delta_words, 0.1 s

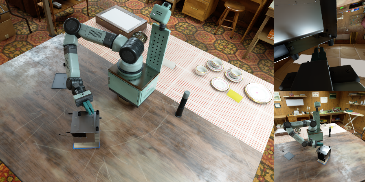R -143 973 698, 53 0 -85, 85 -1 53, 6. Camera 1198, 8 75 66, 99 -10 0

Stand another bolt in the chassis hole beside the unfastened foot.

R right 3 down 12 near 3 ccw 1 tipright 1 close 6
